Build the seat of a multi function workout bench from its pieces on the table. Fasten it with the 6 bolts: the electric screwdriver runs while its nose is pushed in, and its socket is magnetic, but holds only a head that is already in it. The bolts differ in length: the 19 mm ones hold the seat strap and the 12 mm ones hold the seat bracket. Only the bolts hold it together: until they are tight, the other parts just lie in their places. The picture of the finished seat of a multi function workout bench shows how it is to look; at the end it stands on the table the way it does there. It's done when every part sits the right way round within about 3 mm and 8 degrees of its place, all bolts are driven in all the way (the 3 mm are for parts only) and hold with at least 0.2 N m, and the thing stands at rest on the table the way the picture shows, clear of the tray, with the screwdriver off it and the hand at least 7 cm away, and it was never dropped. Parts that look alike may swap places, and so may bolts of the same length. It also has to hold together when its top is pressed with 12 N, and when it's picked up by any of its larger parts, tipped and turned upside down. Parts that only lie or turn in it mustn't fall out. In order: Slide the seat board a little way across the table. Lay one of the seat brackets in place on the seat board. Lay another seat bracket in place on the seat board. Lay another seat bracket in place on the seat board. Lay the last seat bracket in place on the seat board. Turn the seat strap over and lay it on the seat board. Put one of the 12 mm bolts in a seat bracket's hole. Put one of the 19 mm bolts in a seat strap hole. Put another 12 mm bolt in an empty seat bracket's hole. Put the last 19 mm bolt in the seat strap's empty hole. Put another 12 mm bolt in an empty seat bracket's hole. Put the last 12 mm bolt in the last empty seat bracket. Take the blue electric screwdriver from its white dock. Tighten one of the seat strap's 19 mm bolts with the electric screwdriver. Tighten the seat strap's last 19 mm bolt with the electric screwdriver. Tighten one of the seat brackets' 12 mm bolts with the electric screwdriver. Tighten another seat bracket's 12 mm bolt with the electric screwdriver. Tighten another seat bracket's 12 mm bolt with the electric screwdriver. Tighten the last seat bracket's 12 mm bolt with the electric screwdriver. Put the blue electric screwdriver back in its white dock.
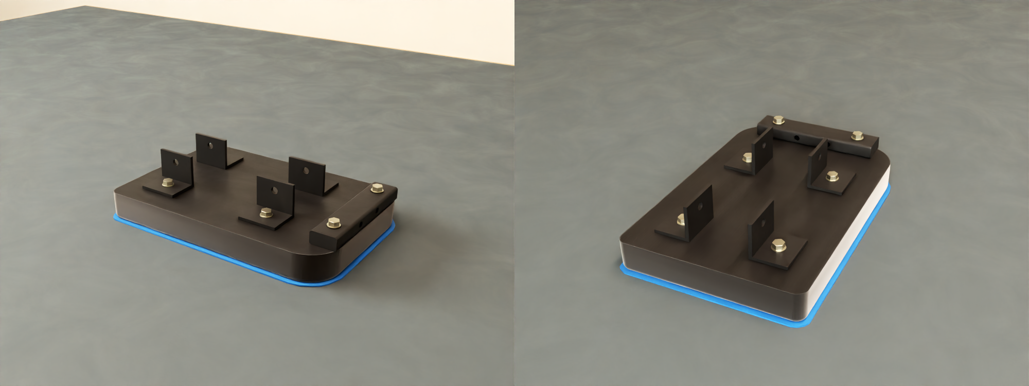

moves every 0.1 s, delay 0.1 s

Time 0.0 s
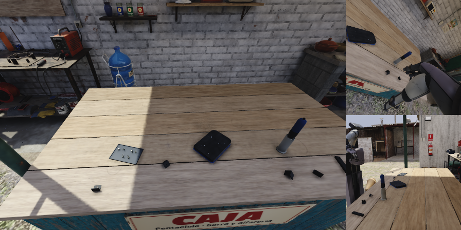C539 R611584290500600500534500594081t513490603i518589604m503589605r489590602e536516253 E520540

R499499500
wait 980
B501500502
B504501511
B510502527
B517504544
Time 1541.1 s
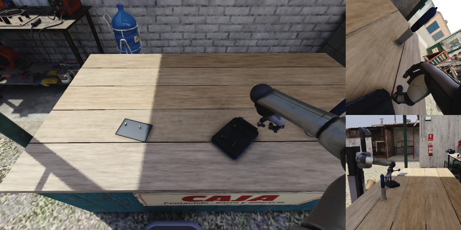C549 R599629343500600500592500461011t514523589i514557590m505537559r492534552e594568281 E500550

R497496501500511500500t500503500i500497500r500500498
R498497501500508500500t500502500m500500497r500500498
R498498500500506500500t500502500i500498500r500500498
R498498500500504499500t500503500i500497500m501500498r500501498
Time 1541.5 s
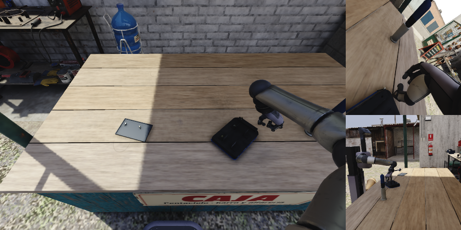C549 R598628343500600500587500451006t514526589i515554590m505537555r492534550e592568283 E500550

Rt500498501i500501501m500500502r500500502
Rm500499506r500500506
Rt500497501m500499506
Ri500501501m500501505r500500504
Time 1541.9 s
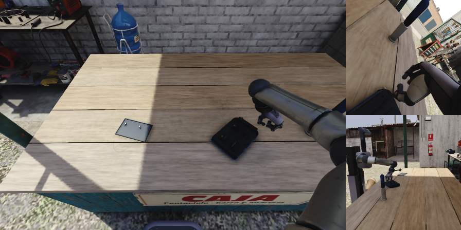C549 R598628343500600500586499450007t514525590i515554591m505536559r492534553e592568283 E500550

hold
hold
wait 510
Rt500501499i499498503
Rt501505495i499494508
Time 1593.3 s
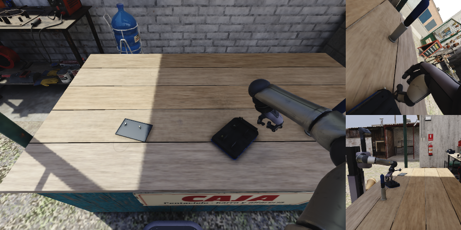C549 R598628343500600500586499450009t514524590i515555593m505537562r492534555e592568283 E500550

Rt502511485i499492512
Rt502511483i500488509
Rt502507486
Rt501503491
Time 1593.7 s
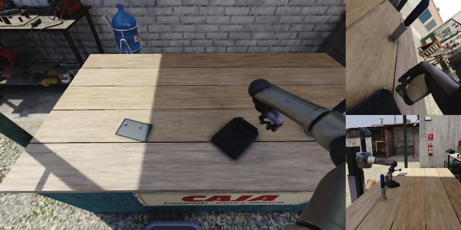C549 R598628343500600500586499450000t516535575i513546606m505537562r492534555e592568283 E500550

Ri501496499
Rt501500497
hold
Ri500499500
Rt500500499
hold
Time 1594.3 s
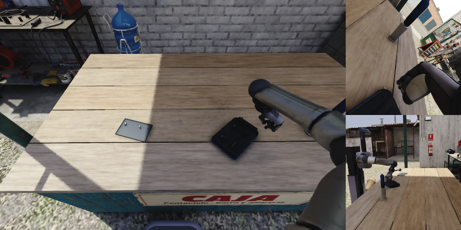C549 R598628343500600500586499450000t518537567i515540605m505537562r492534555e592568283 E500550

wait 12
R499500499502497502500
R499502497506490505500
R500504494510481510500
R500507491513473515500
R501508489514469519500
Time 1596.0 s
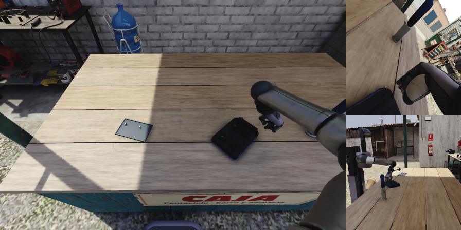C549 R598629343493600506592508461000t518537567i515540605m505537562r492534555e598568275 E500550

R500508490514467522500
R500508491512469522500
R500507494509474519500
R500505496506479516500
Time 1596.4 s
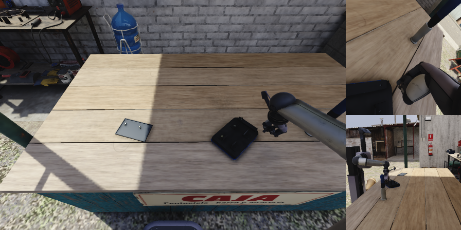C549 R597632340466593513594534499000t518537567i515540605m505537562r492534555e605570260 E500550

R500504497503484512500
R500503498502489509500
R500502499501492507500
R500501499501494505500
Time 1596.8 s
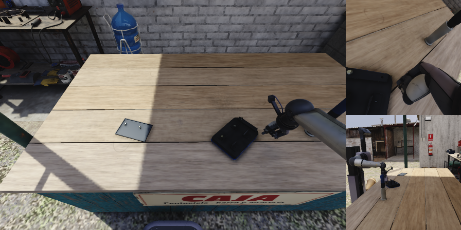C549 R597634339452587509587546517000t518537567i515540605m505537562r492534555e606572256 E500550

R499501499501496504500
R499500499501497502500
hold
hold
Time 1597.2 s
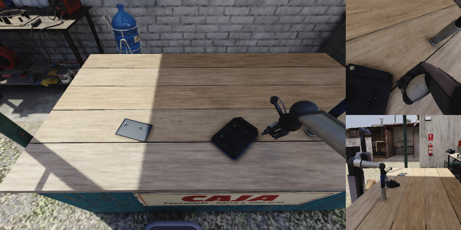C549 R597634339448585508584550521000t518537567i515540605m505537562r492534555e607572255 E500550

hold
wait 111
R499501500
R498505500
R498510501
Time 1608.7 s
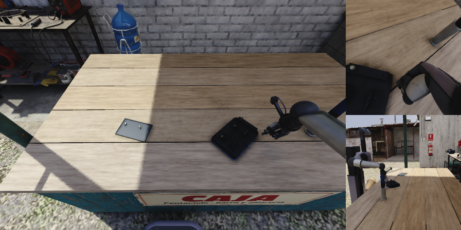C549 R597634339448585508584550522000t518537567i515540605m505537562r492534555e607572255 E500550

R497514501499500500500
R497515502
R498514502
R499511502
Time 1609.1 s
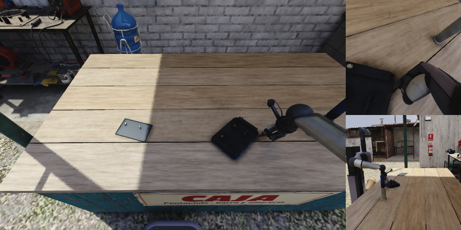C549 R596639339448585507584550521000t518537567i515540605m505537562r492534555e606572257 E500550

R499508502
R499506502
R500503503
R501501504
